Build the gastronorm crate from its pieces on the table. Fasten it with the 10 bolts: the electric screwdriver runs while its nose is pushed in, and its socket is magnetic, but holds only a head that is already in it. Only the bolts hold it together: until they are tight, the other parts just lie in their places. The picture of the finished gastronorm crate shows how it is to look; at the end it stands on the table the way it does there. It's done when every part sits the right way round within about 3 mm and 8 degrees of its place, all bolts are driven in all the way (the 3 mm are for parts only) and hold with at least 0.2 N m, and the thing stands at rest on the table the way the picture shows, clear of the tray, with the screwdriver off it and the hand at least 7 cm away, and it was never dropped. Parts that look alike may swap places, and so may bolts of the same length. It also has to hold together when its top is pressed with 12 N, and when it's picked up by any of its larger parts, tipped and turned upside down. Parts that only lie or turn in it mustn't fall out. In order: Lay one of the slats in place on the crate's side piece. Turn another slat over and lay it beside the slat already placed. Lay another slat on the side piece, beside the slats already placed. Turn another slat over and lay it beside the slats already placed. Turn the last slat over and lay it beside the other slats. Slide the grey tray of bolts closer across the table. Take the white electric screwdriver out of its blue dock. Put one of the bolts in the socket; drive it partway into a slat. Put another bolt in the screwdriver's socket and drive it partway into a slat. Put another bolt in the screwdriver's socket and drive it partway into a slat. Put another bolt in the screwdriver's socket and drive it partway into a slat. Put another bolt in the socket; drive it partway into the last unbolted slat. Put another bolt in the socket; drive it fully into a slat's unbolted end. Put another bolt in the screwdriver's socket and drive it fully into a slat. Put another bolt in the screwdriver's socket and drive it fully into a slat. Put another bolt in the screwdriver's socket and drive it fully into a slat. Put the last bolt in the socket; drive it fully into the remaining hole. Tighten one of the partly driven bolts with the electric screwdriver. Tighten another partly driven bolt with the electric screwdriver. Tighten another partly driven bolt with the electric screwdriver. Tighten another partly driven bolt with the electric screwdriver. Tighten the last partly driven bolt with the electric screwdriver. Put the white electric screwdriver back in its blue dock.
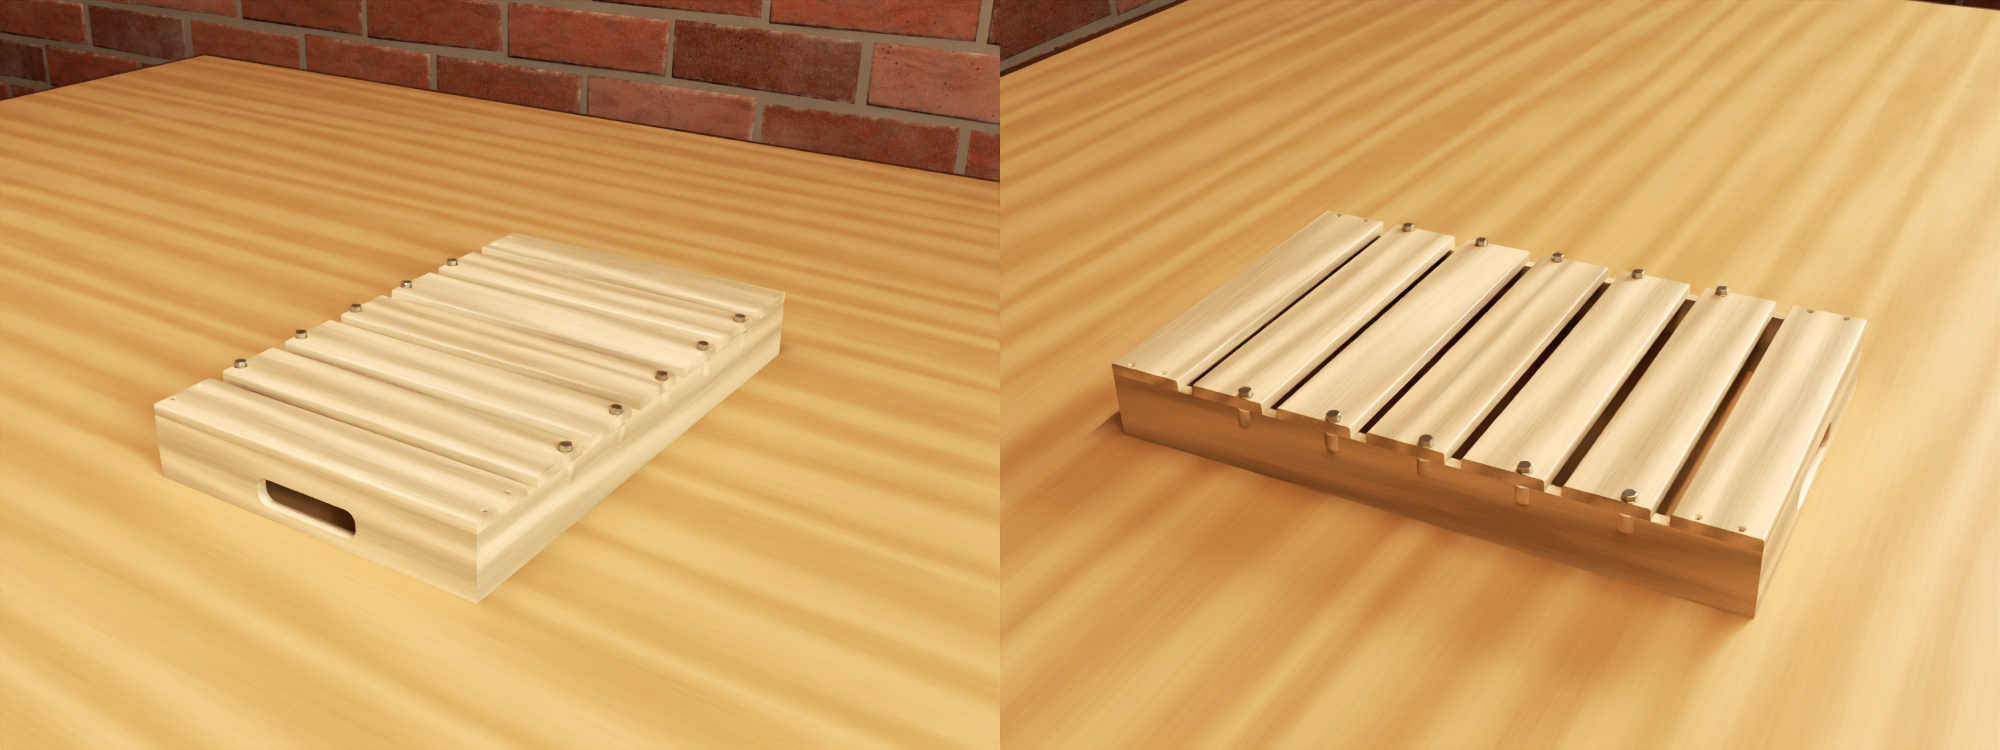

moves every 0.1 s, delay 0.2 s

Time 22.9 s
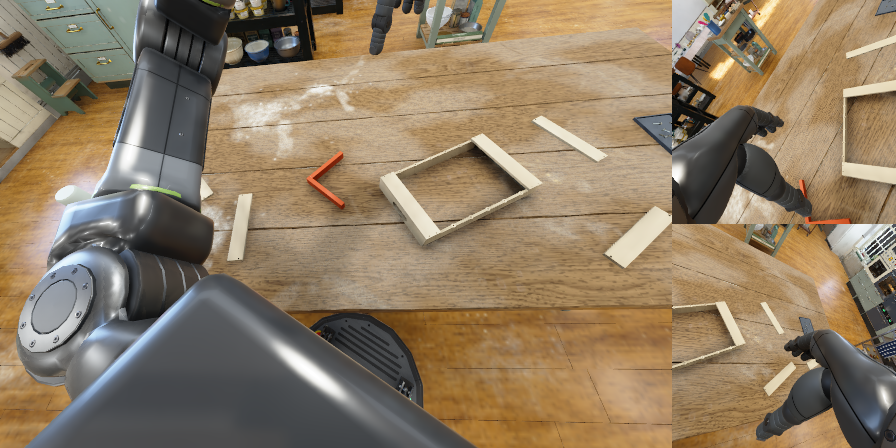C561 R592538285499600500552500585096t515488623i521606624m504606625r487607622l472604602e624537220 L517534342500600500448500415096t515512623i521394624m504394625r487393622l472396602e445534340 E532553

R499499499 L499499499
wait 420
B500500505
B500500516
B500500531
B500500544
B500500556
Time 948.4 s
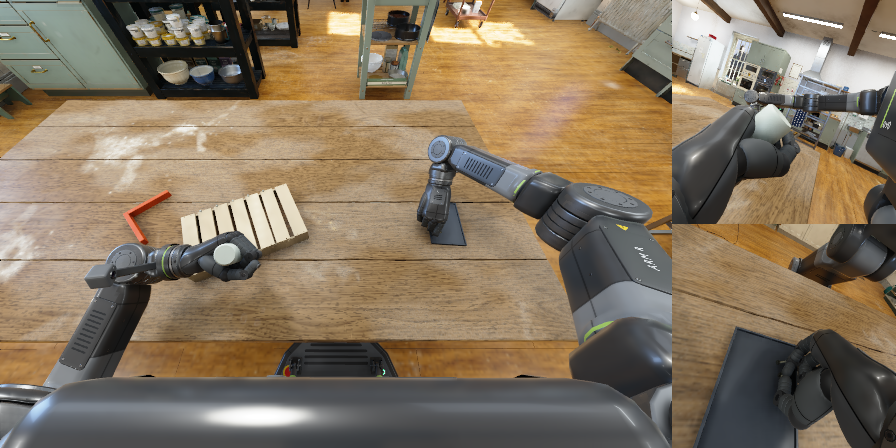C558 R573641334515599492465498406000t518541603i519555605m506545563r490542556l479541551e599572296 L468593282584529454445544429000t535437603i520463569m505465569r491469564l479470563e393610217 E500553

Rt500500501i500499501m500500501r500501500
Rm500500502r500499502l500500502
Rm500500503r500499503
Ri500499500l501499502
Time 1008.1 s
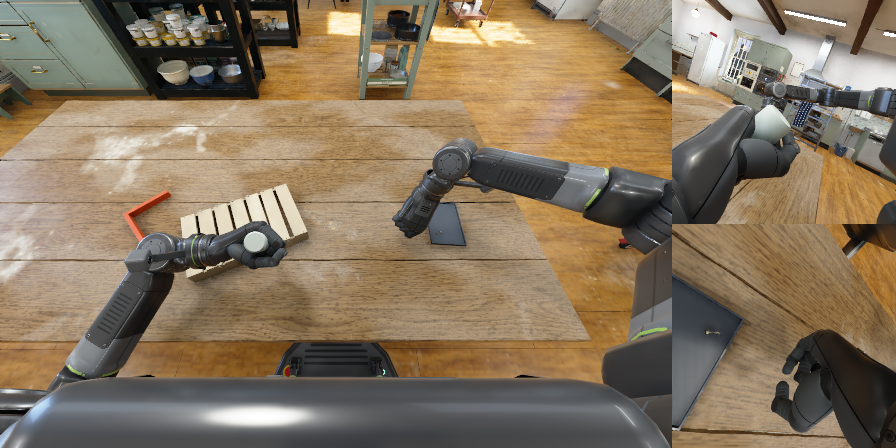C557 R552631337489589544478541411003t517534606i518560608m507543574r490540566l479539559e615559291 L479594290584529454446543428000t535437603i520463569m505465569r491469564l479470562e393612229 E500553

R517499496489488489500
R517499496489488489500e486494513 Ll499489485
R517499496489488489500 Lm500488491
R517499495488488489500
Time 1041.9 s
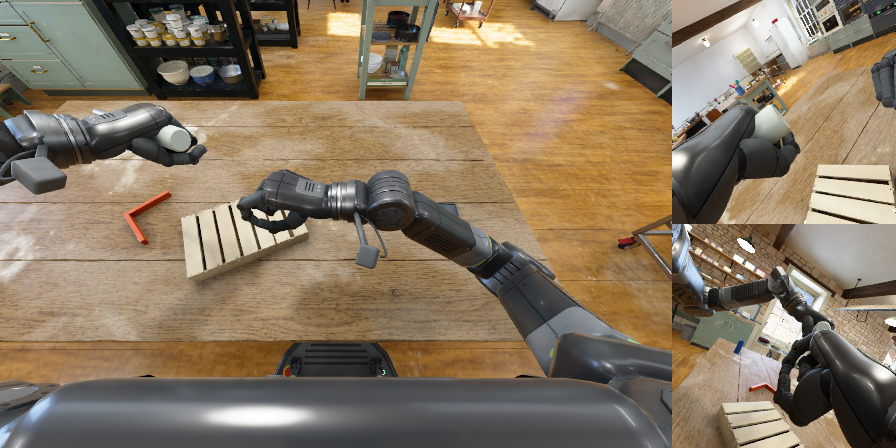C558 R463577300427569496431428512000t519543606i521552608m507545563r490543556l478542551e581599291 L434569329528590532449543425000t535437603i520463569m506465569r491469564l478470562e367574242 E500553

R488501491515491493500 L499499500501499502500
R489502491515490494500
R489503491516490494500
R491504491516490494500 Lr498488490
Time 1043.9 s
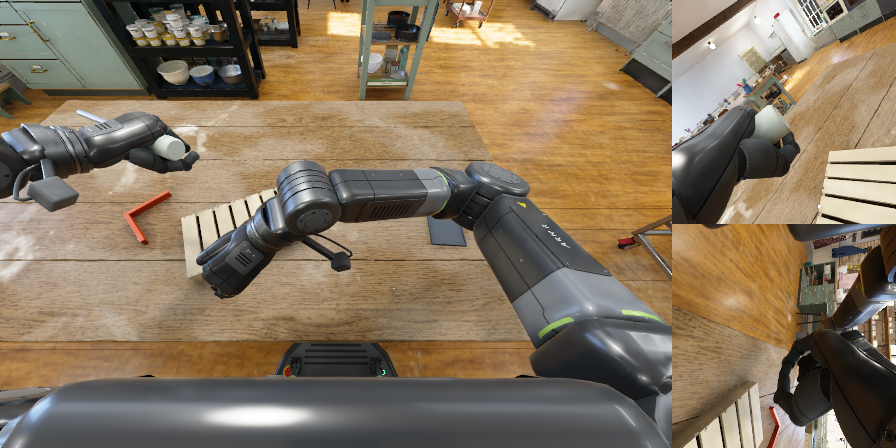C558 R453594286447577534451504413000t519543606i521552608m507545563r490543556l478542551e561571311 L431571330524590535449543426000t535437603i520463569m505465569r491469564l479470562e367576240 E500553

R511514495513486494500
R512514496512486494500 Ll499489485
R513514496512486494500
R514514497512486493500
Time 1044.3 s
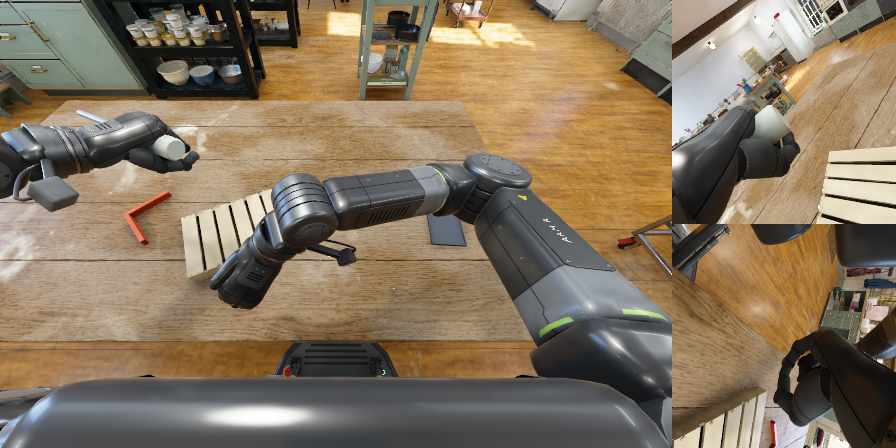C558 R457600284446575538470525408000t519543606i521552608m507545563r490543556l478542551e560567312 L431571330524590535449543426000t535437603i520463569m505465569r491469564l479470562e367576240 E500553

R515515497512486493500
R516515497511486493500
R518515498510485493500
R518514499510485493500
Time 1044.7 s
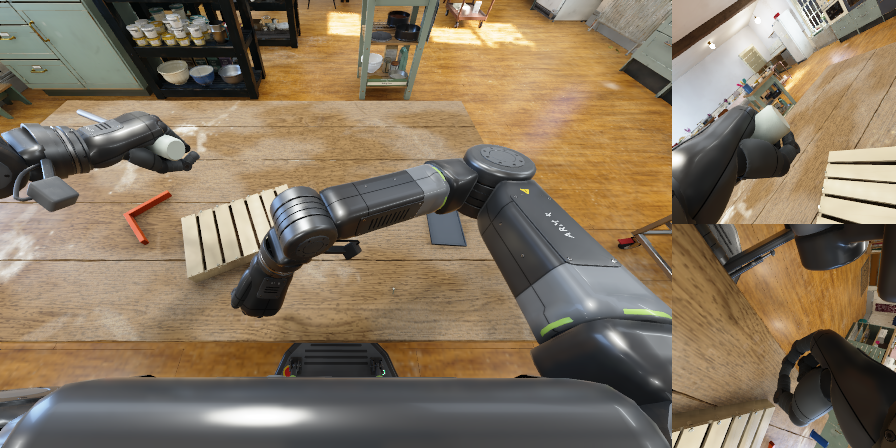C558 R463606283445573540491542410000t519543606i521552608m507545563r490543556l478542551e560564313 L431571330524590535449543426000t535437603i520463569m505465569r491469564l478470562e367576240 E500553

R518514499510485492500 Li501491487
R519513499509485492500
R520512499508485492500
R522512500508485491500
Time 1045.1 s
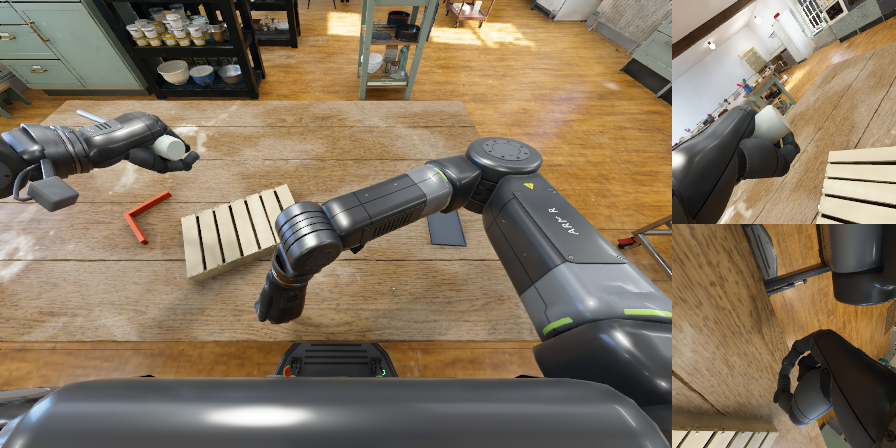C558 R470613283444573538515555418000t519543606i521552608m507545563r490543556l478542551e560561314 L431571330524590535449543426000t535437603i520463569m505465569r491469564l478470562e367576240 E500553

R524512500508485491500
R525511500507484491500
R525511501506484491500
R526510502506484490500
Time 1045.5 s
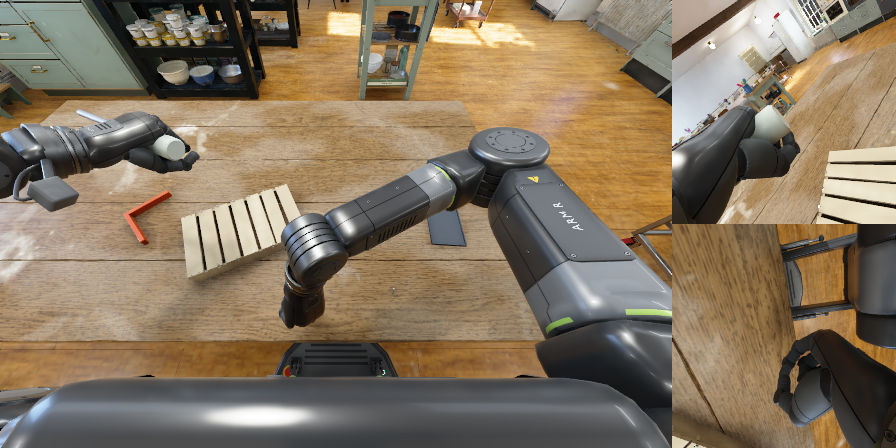C558 R479618282445576534539560430000t519543606i521552608m507545563r490543556l478542551e562558314 L431571330524590535449543426000t535437603i520463569m505465569r491469564l478470562e367576240 E500553

R526509502505485489500
R526507502504485489500
R527506502504484489500
R527506502503484489500
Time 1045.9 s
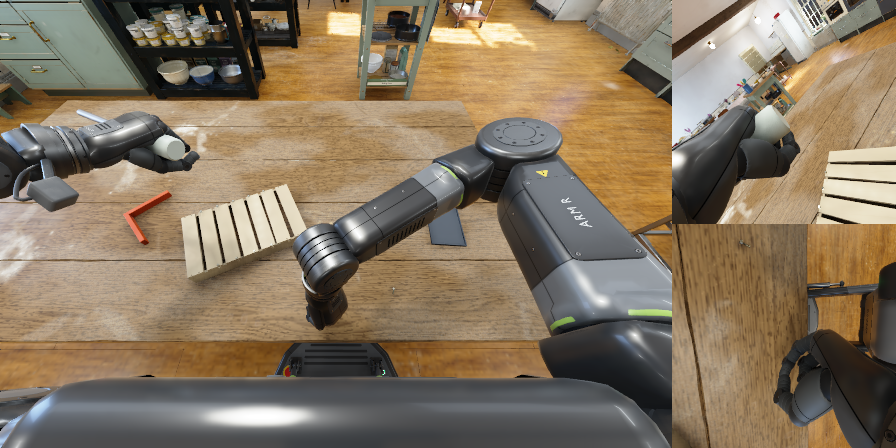C558 R489623283449581528562558446000t519543606i521552608m507545563r490543556l478542551e563554314 L431571330524590535449543426000t535437603i520463569m505465569r491469564l478470562e367576240 E500553

R527505502502484489500
R527504503502485489500
R527502503502485489500
R528500503501485488500
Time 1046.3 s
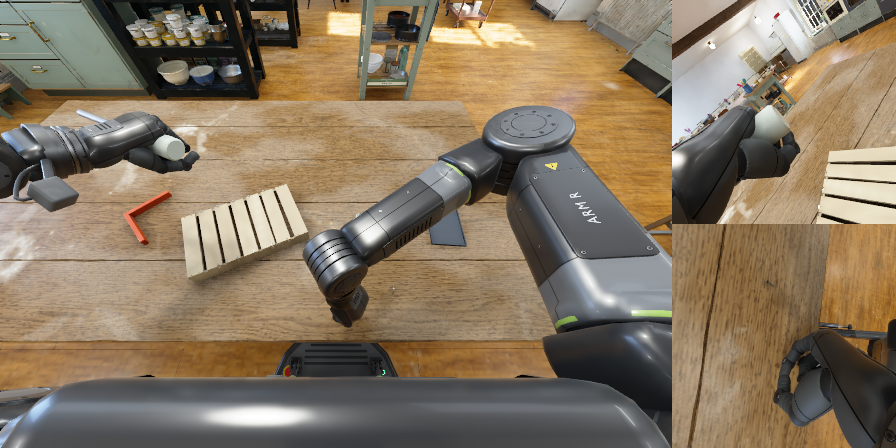C558 R500625284456587520580549465000t519543606i521552608m507545563r490543556l478542551e564550314 L431571330524590535449543426000t535437603i520463569m505465569r491469564l478470562e367576240 E500553

R529500504500485488500 Ll500489485
R529499505500484488500
R529498504499484488500 Lm500489490
R529496504499485487500
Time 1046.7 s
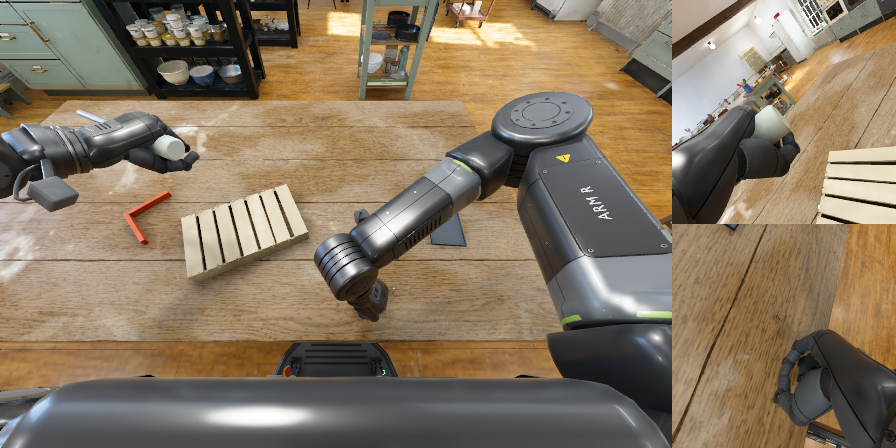C558 R512626285467593513592535484000t519543606i521552608m507545563r490543556l478542551e566546314 L430571330524590535449543426000t535437603i520463569m505465569r491469564l478470562e367576240 E500553

R530496505498485487500
R530494505498485487500
R528493503498487488500
R518495502499492492500
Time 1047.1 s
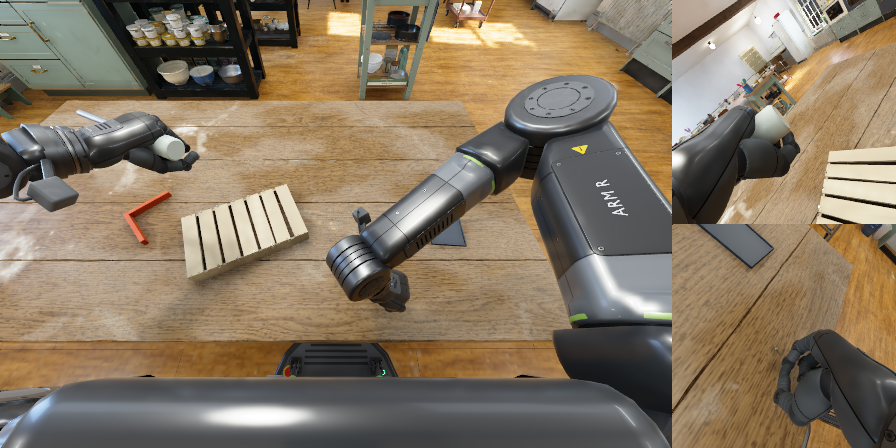C558 R524625287482598505598518505000t519543606i521552608m507545563r490543556l478542551e568541314 L430571330524590535449543426000t535437603i520463569m506465568r491469564l479470562e367576240 E500553

hold
hold
R500499499500500500500
R501499499 Ll499489485
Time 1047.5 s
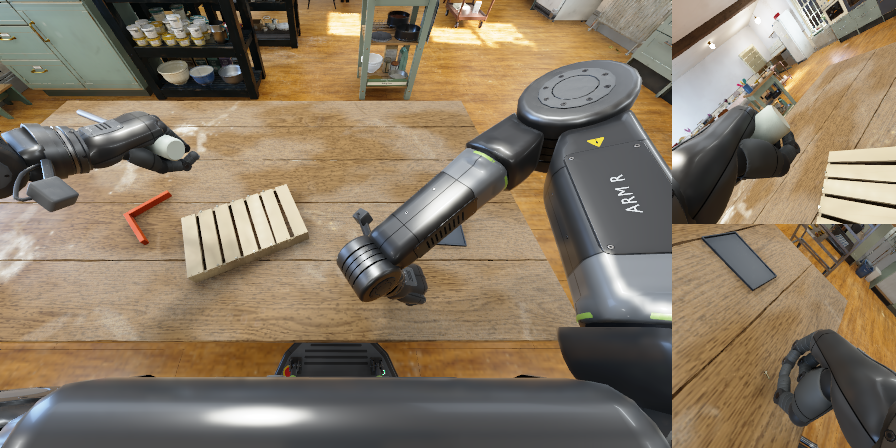C558 R531624288491600502599509515000t519543606i521552608m507545563r490543556l478542551e569539313 L430571330524590535449543426000t535437603i520463569m506465568r491469564l479470562e367576240 E500553

R507497500499496497500
R516495502499492494500
R518494503499491493500 Li500491487m500488491
R513495502499494495500
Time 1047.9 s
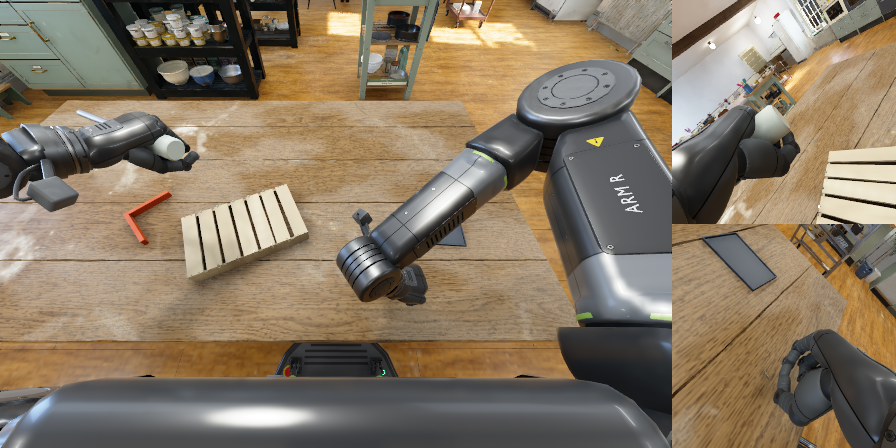C558 R532623288493600501598506518000t519543606i521552608m507545563r490543556l478542551e569537313 L430571330524590535449543426000t535437603i520463569m506465568r491469564l478470562e367576240 E500553

R508497501499497497500
hold
R501499499500499499500 Lm499489491
hold
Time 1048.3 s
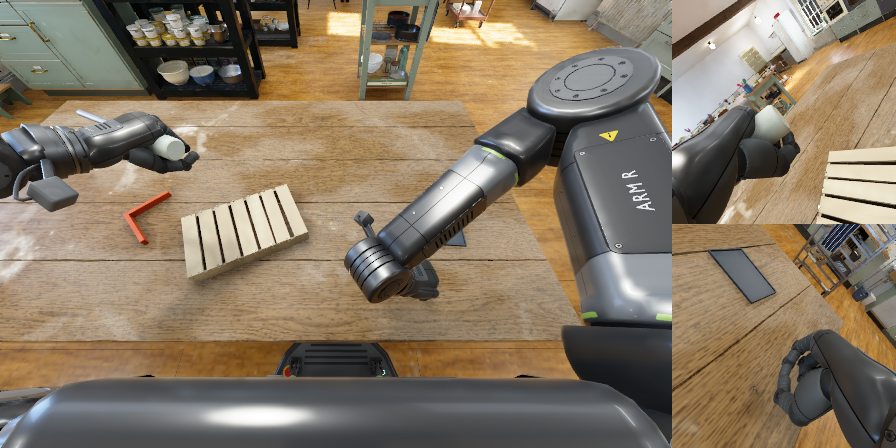C558 R537622289500600499597501526000t519543606i521552608m507545563r490543556l478542551e570536313 L430571330524590535449543426000t535437603i520463569m506465569r491469564l478470562e367576240 E500553

hold
Rt499504498i499497498
Rt500505495i499494501
Rt500505490i499492509m500499503r499499501
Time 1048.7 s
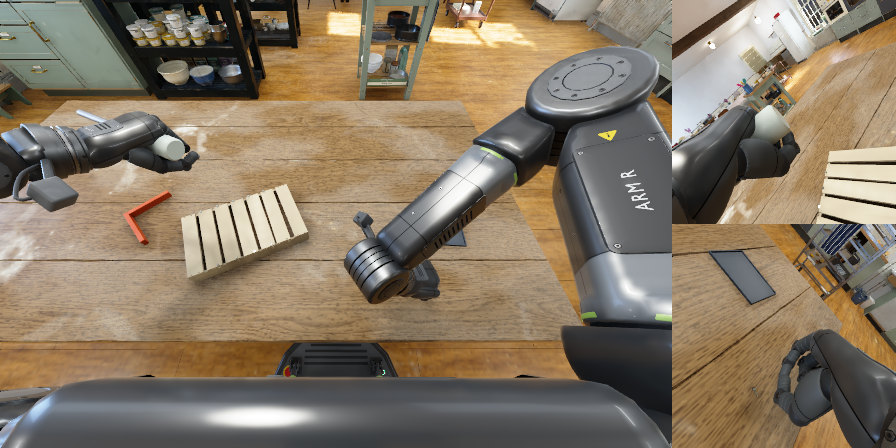C558 R537621289500600499596500526000t519543606i521552608m507545563r490543556l478542551e569536313 L430571330524590535449543426000t535437603i520463569m505465569r491469564l478470562e367576240 E500553

Rt501504480i498494515m500498507r499500503l500499501 Li501491487
Rt502506477i498498514m499499509r500498504l500499503
Rt502500486i499500506m499500504r500498508l500497506
Rt501498492i500498501m500500502l500498507
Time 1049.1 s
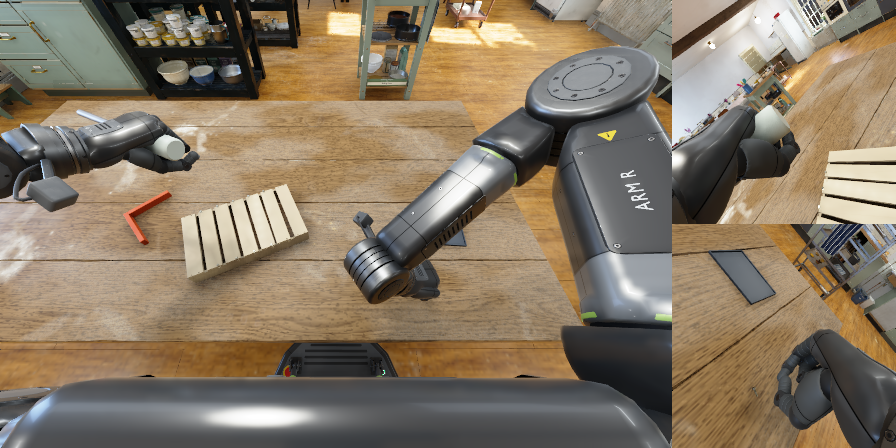C558 R537621289500600499596500526000t519546593i518547621m507544567r490543558l478541552e569536313 L430571330524590535449543426000t535437603i520463569m505465569r491469564l478470562e367576240 E500553

Rt501499495i500499500m500500502
Rt501500498r500500502
Rt501500498i500501500m500500503l500500501 Lm500489491
Rm500500502r500500501
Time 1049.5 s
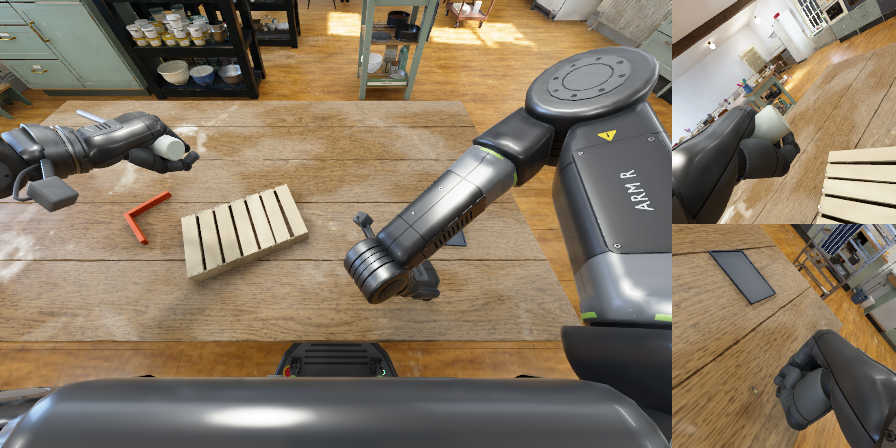C558 R537621289500600499596500526000t520544582i517547624m506544571r490540565l478539559e569536313 L430571330524590535449543426000t535437603i520463569m505465569r491469564l478470562e367576240 E500553

hold
Ri500499500m500500501 Lr498488490
Ri500500501
Ll500489485
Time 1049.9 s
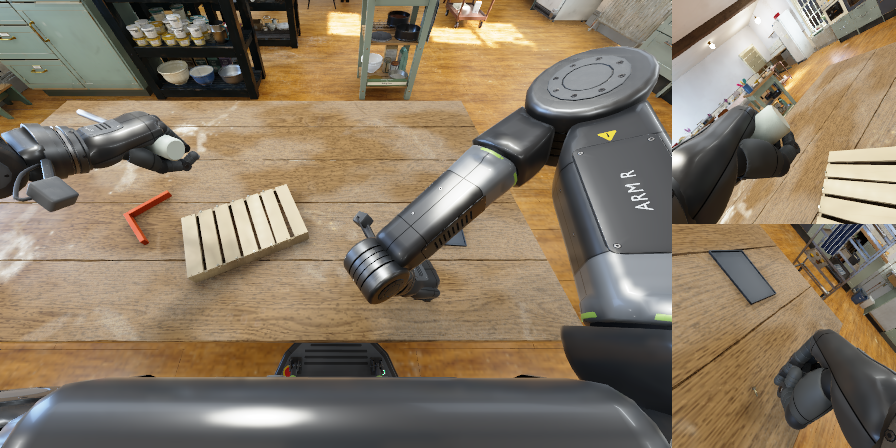C558 R537621289500600499596500526000t521544581i517548624m506544574r490540566l478539559e569536313 L430571330524590535449543426000t535437603i520463569m505465569r491469564l478470562e367576240 E500553

hold
hold
R501500500
R501508500
R501520500501501500500 Lr499488490
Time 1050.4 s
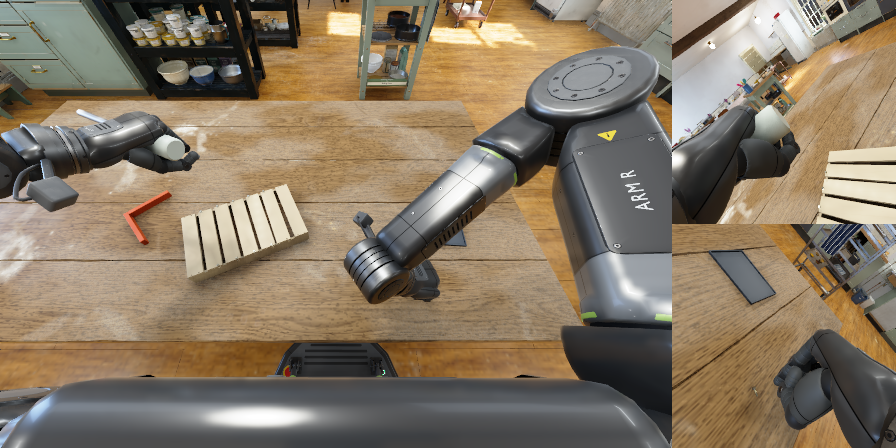C558 R537621289500600499596500526000t521544580i518547624m506544574r490540566l478539559e569536313 L430571330524590535449543426000t535437603i520463569m505465569r491469564l479470562e367576240 E500553

R501524499
R501521500500500500500
R501513500
hold
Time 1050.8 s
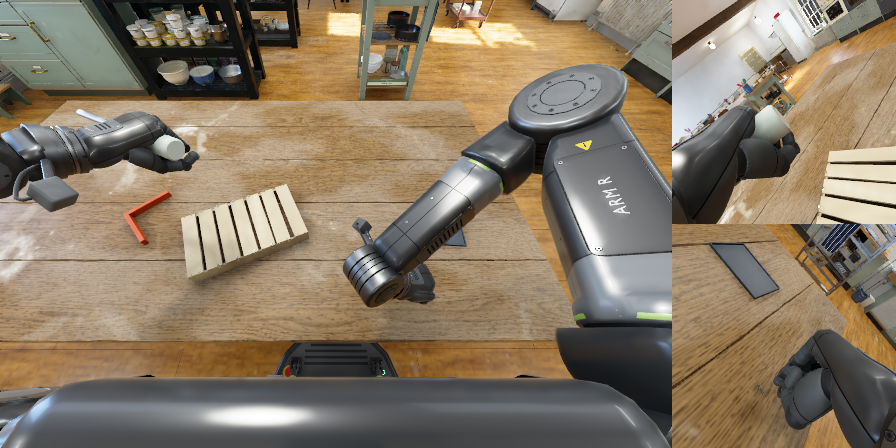C558 R537629289501600500597499526000t521544580i518547624m506544574r490540566l478539559e567542314 L430571330524590535449543426000t535437603i520463569m505465569r491469564l479470562e367576240 E500553

hold
hold
Ll499489485
R501500499 Lm500489490
R502501499
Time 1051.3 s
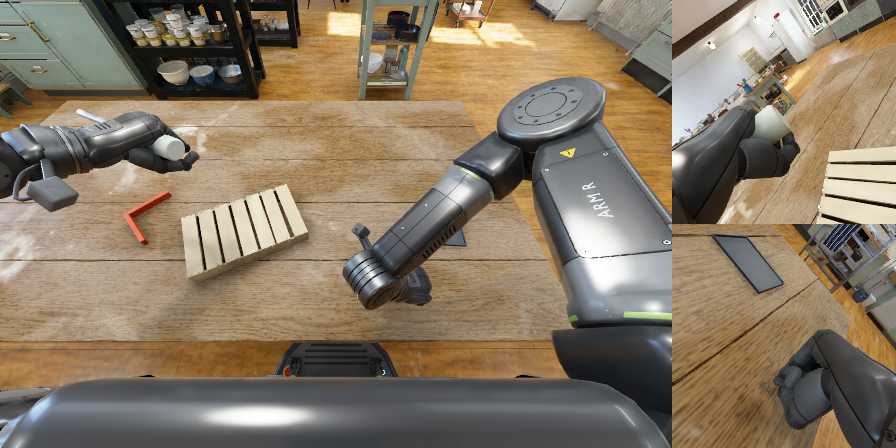C558 R537631289500600500597500526000t521544580i518547624m506544574r490540566l478539559e567543314 L430571330524590535449543426000t535437603i520463569m505465569r491469564l478470562e367576240 E500553

R502503499
R502506499
R502507500
R501506501
R499505502e503508500
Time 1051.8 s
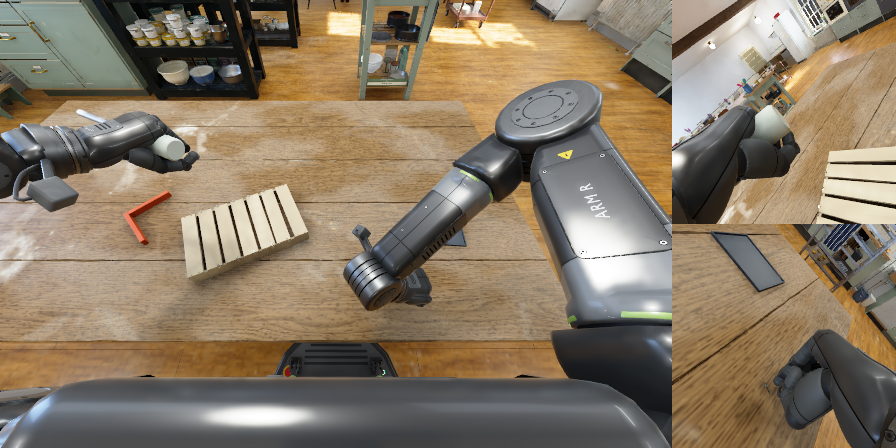C558 R538633289500600500597500526000t521544580i518547624m506544574r490540566l478539559e567545314 L430571330524590535449543426000t535437603i520463569m506465569r491469564l478470562e367576240 E500553

R496503502e504511499
R494501502
R493500502e497506501
R492499501
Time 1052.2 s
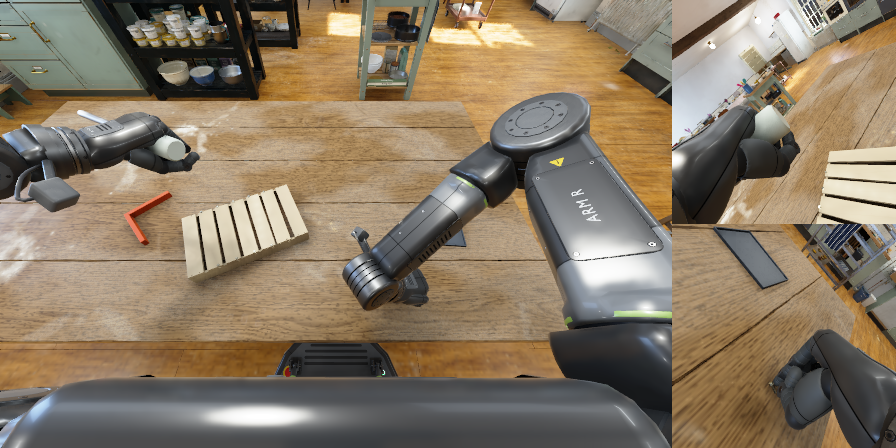C558 R536636290500600499597500526000t521544580i518547624m506544574r490540566l478539559e568549314 L430571330524590535449543426000t535437603i520463569m506465569r491469564l478470562e367576240 E500553

R491499500
R491498499500500501500 Lm500488491
R493500495
R494500493
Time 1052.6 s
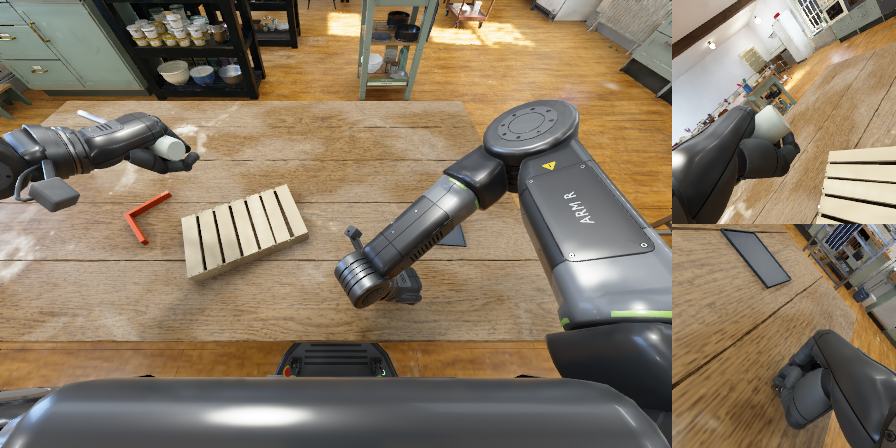C558 R533635290500600500597500526000t521544580i518547624m506544574r490540566l478539559e565550314 L430571330524590535449543426000t535437603i520463569m506465569r491469564l478470562e367576240 E500553

R494500493
R495499493
R497499492
R498499492
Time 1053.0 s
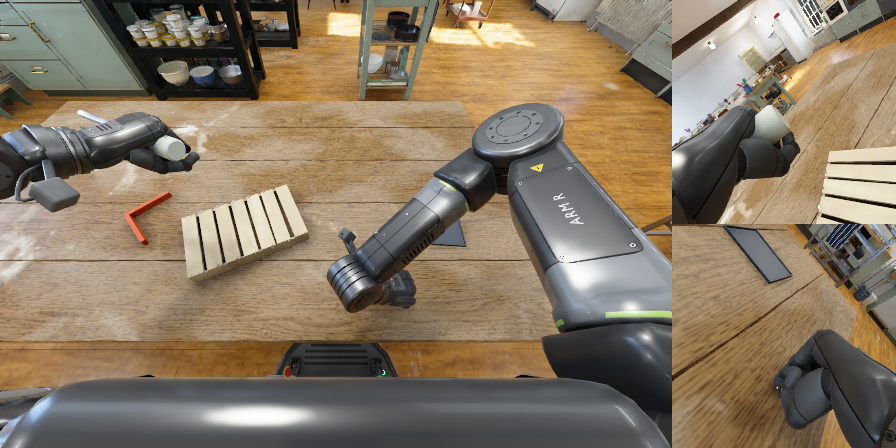C558 R530636288500600499597500526000t521544580i518547624m506544574r490540566l478539559e561552315 L430571330524590535449543426000t535437603i520463569m506465569r491469564l478470562e367576240 E500553

R499500493 Lm499489491
R501500493
R502500494 Ll500489485
R503499494
